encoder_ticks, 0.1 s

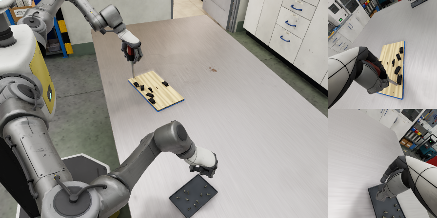R joints 42 85 -62 122 39 -63 89, 599 -428 56, 2 4 -100, 92 -39 0, 0, tips 18 39 122, 19 63 124, 7 47 80, -11 43 71. L joints 75 89 -80 144 66 -47 43, 497 229 153, -4 2 -100, -77 64 4, 19, tips 16 -32 133, 20 -68 135, 5 -66 133, -11 -46 60. Torso joints 609. Base. Camera 327 -848 794, 22 70 -67, 95 -30 0
2529,3010,1348,3437,2491,1332,3057,0,18,39,122,19,63,124,7,47,80,-11,43,71,2898,3063,1138,3686,2798,1516,2535,19,16,-32,133,20,-68,135,5,-66,133,-11,-46,60,609,0,0,2048

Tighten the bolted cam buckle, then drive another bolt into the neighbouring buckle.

2519,2981,1354,3431,2473,1211,3191,0,18,39,122,19,62,124,7,47,79,-11,44,71,2899,3063,1138,3687,2798,1514,2537,5,12,-75,112,22,-41,124,5,-50,125,-11,-46,61,609,0,0,2048
